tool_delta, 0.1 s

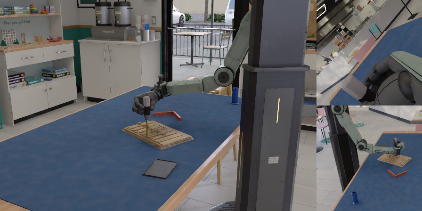R -57 480 1593, 21 19 -96, -98 9 -20, 23, tips 18 35 148, 31 76 150, 9 79 150, -14 52 67. Base. Camera 637, 0 28 96, 100 1 0

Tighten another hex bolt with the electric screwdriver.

R496503498501502504485t504538485i497480493m499481492r500500500 B500500500
